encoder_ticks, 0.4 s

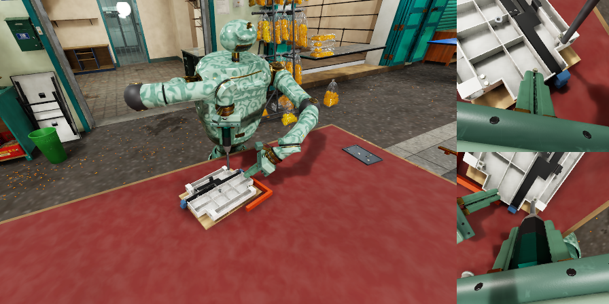R joints 122 50 -95 126 139 -110 -39, 425 -188 183, 0 0 -100, -50 -87 0, 33. L joints 87 3 -86 63 138 -76 129, 502 -138 49, -36 -64 -68, -87 49 0, 2. Torso joints 202. Base. Camera 1079 -452 598, -77 32 -55, 41 91 -5
3431,2612,973,3477,3634,792,1607,33,3042,2083,1065,2769,3624,1187,3520,2,202,0,0,2048

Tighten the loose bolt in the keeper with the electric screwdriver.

3452,2613,975,3471,3663,780,1608,0,3040,2081,1062,2766,3617,1189,3518,0,201,0,0,2048
